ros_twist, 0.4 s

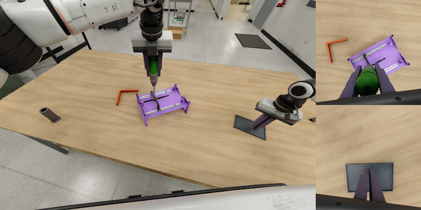R 378 -523 37, 0 0 -100, 72 70 0, 6. L 571 -25 260, 21 -2 -98, -8 -100 0, 36. Base. Head -5 50. Camera 147 -7 538, 64 -6 -76, -9 -100 0

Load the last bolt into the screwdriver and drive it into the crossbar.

right_twist: {linear: {x: 0.007, y: -0.004, z: -0.029}, angular: {x: 0.00, y: 0.00, z: -0.09}}
right_gripper: {position: 0.016}
left_twist: {linear: {x: 0.002, y: 0.000, z: -0.019}, angular: {x: 0.00, y: 0.00, z: 0.00}}
left_gripper: {position: 0.000}
cmd_vel: {linear: {x: 0.000, y: 0.000}, angular: {z: 0.000}}
head: {pan: 0.00, tilt: 0.00}
